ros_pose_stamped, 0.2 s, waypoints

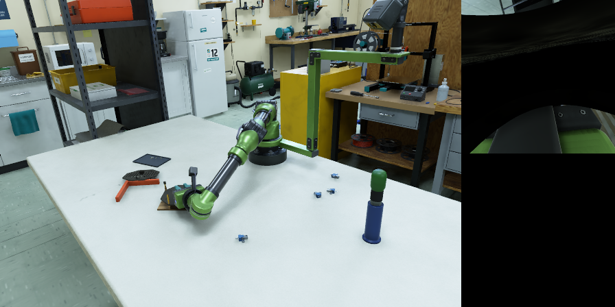R 466 50 47, -25 -95 -19, 97 -25 0, 20. Camera 946 965 590, -56 -73 -38, -77 63 -6
pose: {position: {x: 0.4662, y: 0.0502, z: 0.0472}, orientation: {x: 0.612, y: 0.472, z: -0.501, w: 0.390}}
gripper: {position: 0.0202}

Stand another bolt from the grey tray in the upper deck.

pose: {position: {x: 0.4660, y: 0.0530, z: 0.0512}, orientation: {x: 0.693, y: 0.539, z: -0.380, w: 0.290}}
